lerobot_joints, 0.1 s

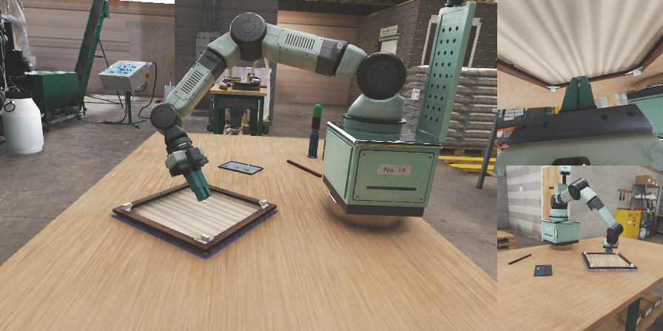R joints 20 73 33 81 -7 64 -134, 446 67 67, -49 43 -76, -66 -75 0, 6. Camera 373 879 396, -4 -96 -29, -100 3 5
{"j1.pos": 20.2, "j2.pos": 72.6, "j3.pos": 33.3, "j4.pos": 80.9, "j5.pos": -6.7, "j6.pos": 63.7, "j7.pos": -133.7, "grip.pos": 6}

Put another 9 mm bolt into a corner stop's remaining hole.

{"j1.pos": 15.4, "j2.pos": 69.3, "j3.pos": 30.0, "j4.pos": 79.1, "j5.pos": -8.4, "j6.pos": 59.3, "j7.pos": -131.1, "grip.pos": 0}
